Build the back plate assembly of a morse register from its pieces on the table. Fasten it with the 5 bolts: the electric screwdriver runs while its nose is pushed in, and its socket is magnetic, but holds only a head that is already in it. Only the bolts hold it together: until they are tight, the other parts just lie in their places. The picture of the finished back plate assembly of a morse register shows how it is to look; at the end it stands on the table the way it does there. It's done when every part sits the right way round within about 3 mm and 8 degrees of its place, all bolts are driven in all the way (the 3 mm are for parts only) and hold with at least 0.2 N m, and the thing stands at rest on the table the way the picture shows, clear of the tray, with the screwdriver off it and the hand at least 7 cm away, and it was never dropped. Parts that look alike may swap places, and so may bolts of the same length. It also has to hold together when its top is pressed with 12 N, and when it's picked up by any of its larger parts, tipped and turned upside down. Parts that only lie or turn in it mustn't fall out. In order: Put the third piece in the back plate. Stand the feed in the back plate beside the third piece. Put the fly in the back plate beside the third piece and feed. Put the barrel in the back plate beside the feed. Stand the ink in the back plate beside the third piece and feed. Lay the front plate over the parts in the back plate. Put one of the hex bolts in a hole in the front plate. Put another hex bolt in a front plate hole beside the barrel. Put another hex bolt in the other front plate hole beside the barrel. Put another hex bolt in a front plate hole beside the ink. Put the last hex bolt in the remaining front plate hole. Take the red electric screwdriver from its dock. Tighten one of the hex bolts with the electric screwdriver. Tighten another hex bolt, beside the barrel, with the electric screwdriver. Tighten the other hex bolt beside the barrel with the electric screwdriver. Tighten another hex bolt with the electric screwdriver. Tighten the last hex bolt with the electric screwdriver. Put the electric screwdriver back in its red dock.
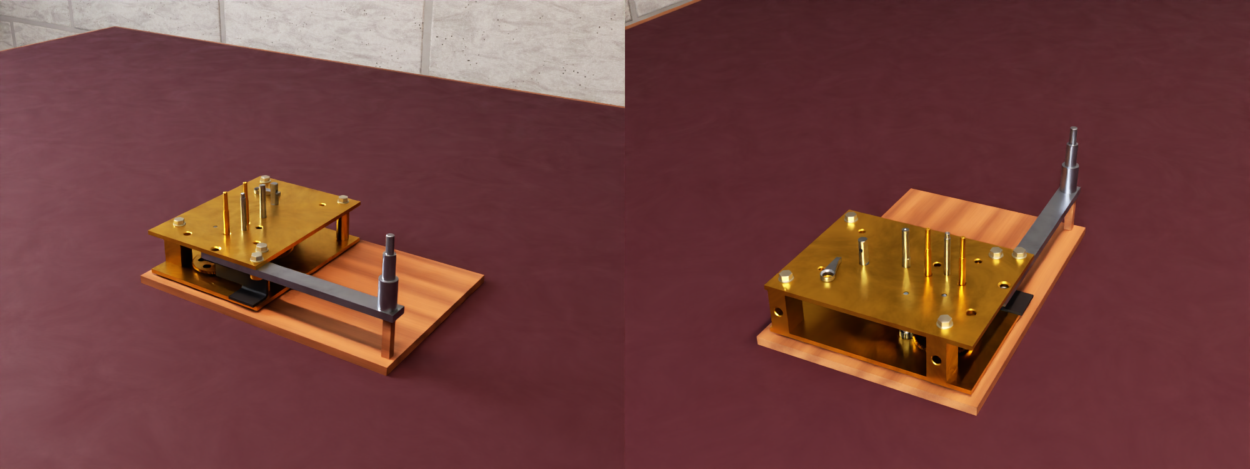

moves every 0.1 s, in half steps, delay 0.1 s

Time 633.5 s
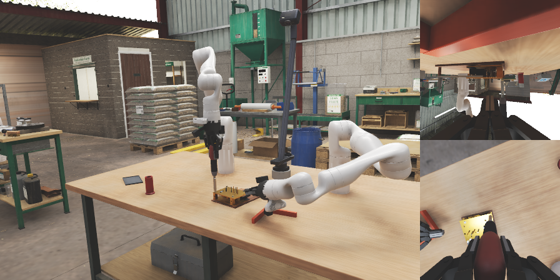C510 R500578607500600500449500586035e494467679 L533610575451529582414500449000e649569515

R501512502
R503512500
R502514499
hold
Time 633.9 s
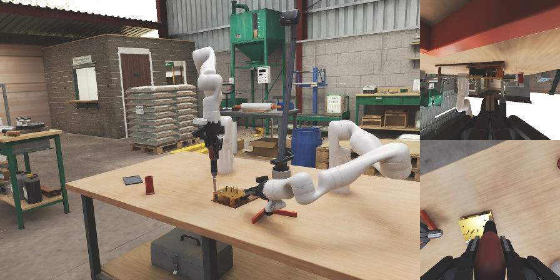C510 R500578607500600501449499586035e494467678 L533610575451529582414500449000e649569515

R500516500
hold
R502516503
R500512503
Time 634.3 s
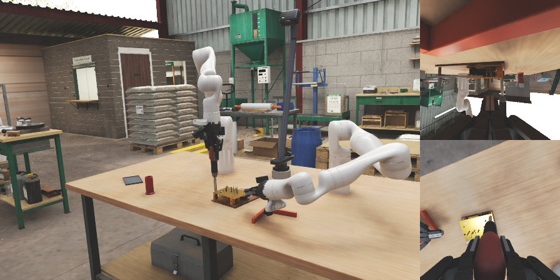C510 R500579607500600499449501586035e494467679 L533610575451529582414500449000e649569515

R501514504
hold
R500514503
hold
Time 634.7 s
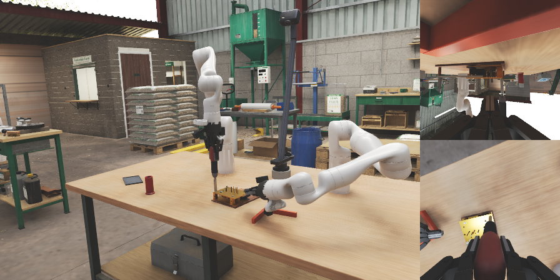C510 R500579607500600499449501586035e494467679 L533610575451529582414500449000e649569515

R498516504
R501516504
hold
R501518502
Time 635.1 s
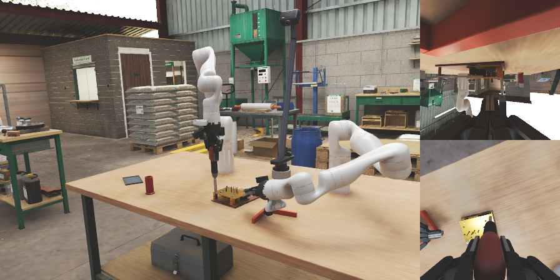C510 R500580607500600499449501586035e494467679 L533610575451529582414500449000e649569515

hold
R500518503
R501520504
hold
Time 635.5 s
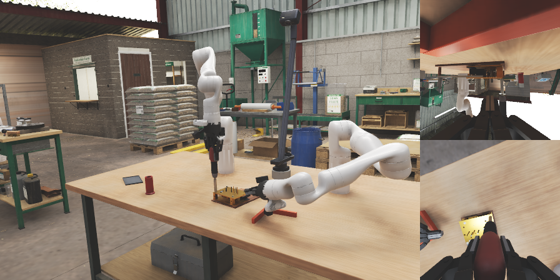C510 R500580607500600499449501586035e494467678 L533610575451529582414500449000e649569515

hold
hold
hold
hold
